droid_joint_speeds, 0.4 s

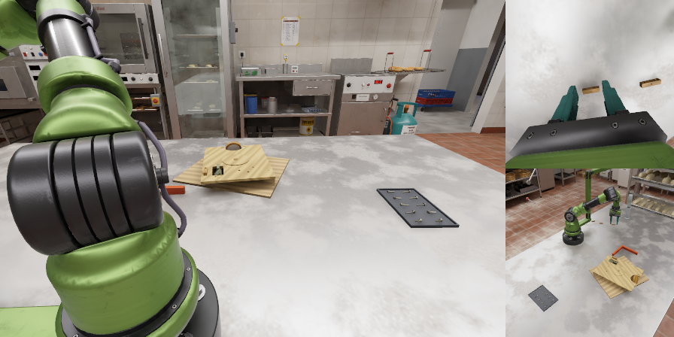R joints -25 55 67 107 -79 72 -26, 122 393 30, 0 0 -100, -84 -54 0, 46. Camera -174 -122 314, 90 -2 -43, -3 -100 -1

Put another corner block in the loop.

[-0.02, 0.04, -0.05, 0.01, -0.03, -0.06, 0.05, 0.51]
